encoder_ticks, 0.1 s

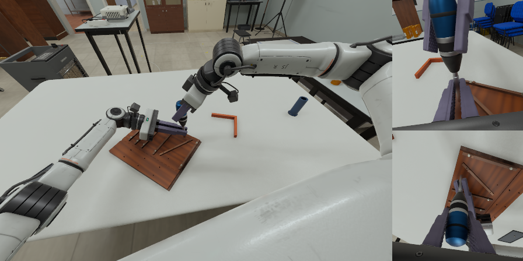R joints 96 49 -93 115 -98 58 -159, 503 -89 160, 37 41 -83, -75 66 0, 37. L joints 54 9 -54 51 115 -76 92, 495 -100 65, -29 -89 -35, -95 31 -1, 10. Torso joints 290. Base. Head -20 50. Camera 142 -26 494, 60 -22 -77, -34 -94 0
3138,2602,990,3356,937,2710,242,37,2663,2154,1437,2633,3356,1181,3091,10,290,0,0,2048,1821,2618

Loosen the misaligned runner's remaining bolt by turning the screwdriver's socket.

3138,2602,990,3358,937,2710,243,27,2625,2206,1426,2749,3347,1280,3161,0,290,0,0,2048,1821,2618
